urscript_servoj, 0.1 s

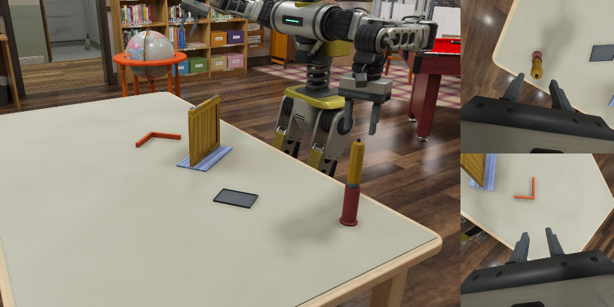R joints 116 81 -87 126 -88 93 -14, 388 -320 399, 43 0 -91, 78 -50 37, 34. L joints 103 86 -99 74 90 -94 9, 365 601 269, 0 0 -100, 37 -93 0, 52. Torso joints 459. Base. Camera 1139 1286 613, -47 -79 -39, -86 51 0
servoj([2.0192, 1.4094, -1.5161, 2.2048, -1.5324, 1.6235, -0.2486]) # right
rq_move(177) # right
servoj([1.7933, 1.5089, -1.7263, 1.2876, 1.5671, -1.6371, 0.1585]) # left
rq_move(135) # left
set_torso([0.459])
set_base([0.000, 0.000, 0.0000])

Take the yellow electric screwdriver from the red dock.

servoj([2.0192, 1.4085, -1.5162, 2.2043, -1.5323, 1.6239, -0.2485]) # right
servoj([1.7924, 1.5082, -1.7257, 1.2830, 1.5705, -1.6368, 0.1630]) # left
rq_move(124) # left
set_base([0.000, 0.000, -0.0002])
